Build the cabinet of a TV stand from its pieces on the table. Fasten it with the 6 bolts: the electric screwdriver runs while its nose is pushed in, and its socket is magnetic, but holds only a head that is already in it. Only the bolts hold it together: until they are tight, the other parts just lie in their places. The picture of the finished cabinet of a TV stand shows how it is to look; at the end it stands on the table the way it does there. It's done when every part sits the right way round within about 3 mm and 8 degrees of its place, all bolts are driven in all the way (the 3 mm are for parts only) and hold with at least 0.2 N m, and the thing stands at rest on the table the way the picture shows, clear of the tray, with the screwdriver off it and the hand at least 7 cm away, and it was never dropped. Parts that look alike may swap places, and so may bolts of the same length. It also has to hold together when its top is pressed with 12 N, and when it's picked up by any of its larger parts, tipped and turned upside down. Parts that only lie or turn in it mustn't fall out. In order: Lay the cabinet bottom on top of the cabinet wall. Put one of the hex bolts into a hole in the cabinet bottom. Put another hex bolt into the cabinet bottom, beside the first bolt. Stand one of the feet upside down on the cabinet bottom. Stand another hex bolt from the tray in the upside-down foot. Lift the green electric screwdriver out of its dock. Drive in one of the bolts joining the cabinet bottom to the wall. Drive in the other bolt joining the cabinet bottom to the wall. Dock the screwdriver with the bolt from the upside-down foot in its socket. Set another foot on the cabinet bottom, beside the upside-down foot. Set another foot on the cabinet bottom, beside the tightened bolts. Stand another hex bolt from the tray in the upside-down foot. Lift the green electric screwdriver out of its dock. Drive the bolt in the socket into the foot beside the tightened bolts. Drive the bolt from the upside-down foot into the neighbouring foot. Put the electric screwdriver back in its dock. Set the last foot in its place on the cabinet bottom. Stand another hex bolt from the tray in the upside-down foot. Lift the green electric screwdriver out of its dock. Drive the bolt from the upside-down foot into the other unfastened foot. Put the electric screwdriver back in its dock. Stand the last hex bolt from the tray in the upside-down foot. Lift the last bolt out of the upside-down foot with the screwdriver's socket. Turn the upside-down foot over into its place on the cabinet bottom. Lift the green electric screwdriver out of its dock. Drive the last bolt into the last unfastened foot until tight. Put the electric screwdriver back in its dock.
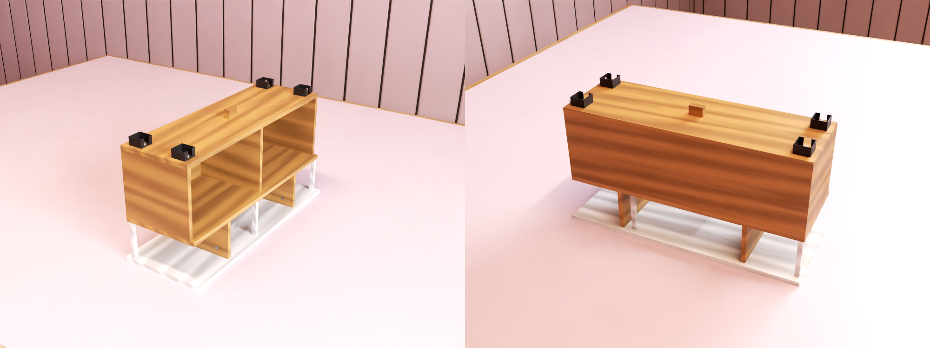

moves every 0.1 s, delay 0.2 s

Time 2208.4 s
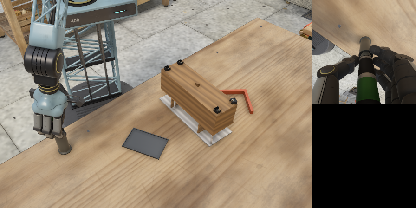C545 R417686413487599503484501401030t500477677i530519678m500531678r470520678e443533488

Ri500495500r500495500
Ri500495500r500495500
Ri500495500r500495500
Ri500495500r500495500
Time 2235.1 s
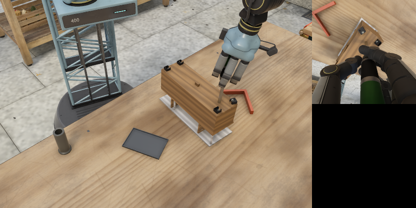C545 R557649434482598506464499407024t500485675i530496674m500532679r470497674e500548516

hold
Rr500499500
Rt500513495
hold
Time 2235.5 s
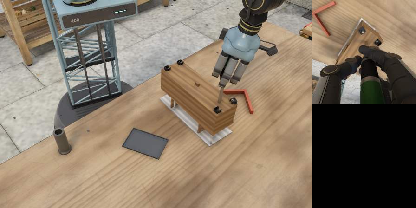C545 R557649434482598506464499407024t500485675i530496674m500532679r470498675e500548516

Rr500499499
Rm500477493
hold
hold
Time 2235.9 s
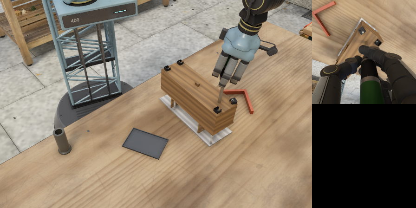C545 R557649434482598506464499407024t500485676i530496674m500532679r470497674e500548516

hold
hold
hold
hold
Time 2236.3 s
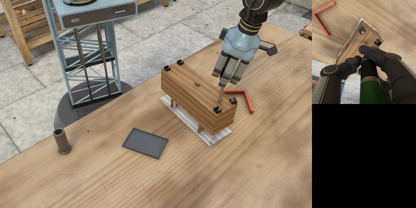C545 R557649434482598506464499407024t500485676i530496674m500532679r470496674e500548516

hold
hold
hold
hold
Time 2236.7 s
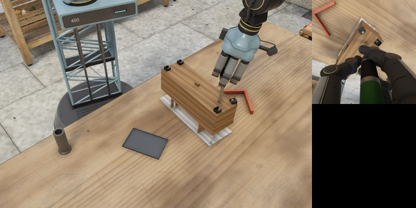C545 R557649434482598506464499407024t500485676i530496674m500532679r470496674e500548516

hold
Rt500513495
hold
hold
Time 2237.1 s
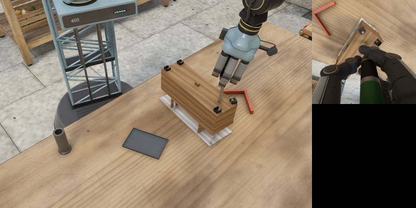C545 R557649434482598506464499407024t500484676i530496674m500532679r470496674e500548516

hold
hold
hold
hold
hold
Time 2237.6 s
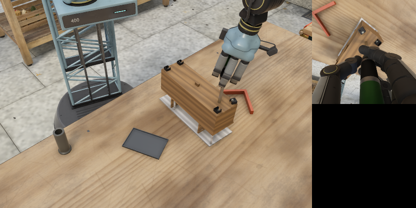C545 R557649434482598506464499407024t500484676i530496674m500532679r470496674e500548516

Rm500476493
hold
hold
hold
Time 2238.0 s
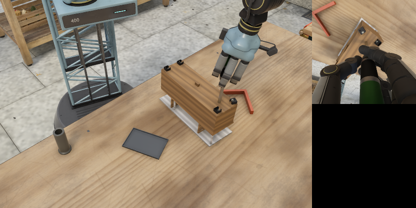C545 R557649434482598506464499407024t500484676i530496674m500532679r470496674e500548516

hold
hold
hold
Rm500476492
